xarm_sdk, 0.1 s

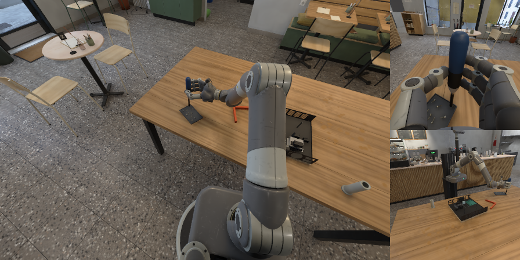R 717 356 157, 26 95 -18, 97 -26 1, 26, tips 0 -24 176, 30 25 178, 0 25 177, -30 23 177. Base. Head 12 56. Camera 10 171 788, 55 12 -83, 21 -98 0
arm.set_servo_cartesian([717.0, 355.9, 156.6, 176.0, -79.8, 78.8])
arm.set_gripper_position(142)
arm.move_thumb(0.0, -24.2, 175.6)
arm.move_index(30.3, 25.0, 177.6)
arm.move_middle(0.0, 24.6, 177.4)
arm.move_ring(-30.3, 23.1, 177.2)
base.move(0.0, 0.0, 0.0)
head.move(12.0, 56.0)

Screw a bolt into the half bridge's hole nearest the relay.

arm.set_servo_cartesian([718.3, 355.2, 161.5, 175.4, -79.8, 79.4])
arm.set_gripper_position(58)
arm.move_thumb(0.0, -0.9, 166.3)
arm.move_index(30.3, 13.0, 173.3)
arm.move_middle(0.0, 12.1, 173.7)
arm.move_ring(-30.3, 10.1, 173.2)
